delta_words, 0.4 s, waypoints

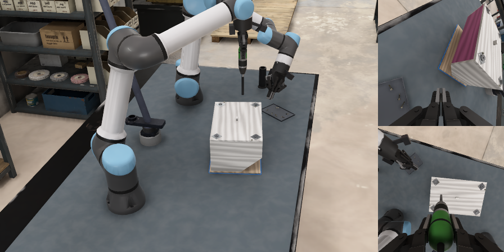R 178 716 1702, 1 100 0, -2 0 -100, 35. L 327 997 1852, -41 77 -49, -77 -58 -27, 2. Camera 1143, -3 53 85, 100 6 0

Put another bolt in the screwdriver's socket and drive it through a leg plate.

R up 1 tipaway 0 close 10 L left 29 up 20 near 23 tipaway 5 ccw 24 tipleft 27 close 2
